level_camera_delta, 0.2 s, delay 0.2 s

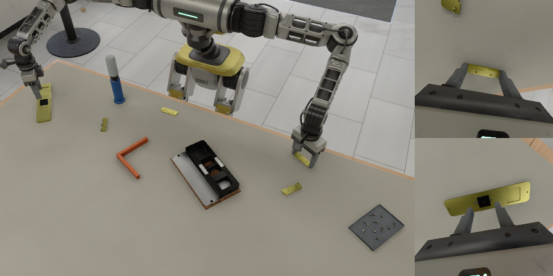R -677 974 1152, -1 100 0, -26 0 96, 48. L 341 1025 849, 0 100 1, -61 0 79, 69. Base. Camera 1799, 0 74 68, 100 0 0

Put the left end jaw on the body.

R500500500 L491465501500493500490 B500500500
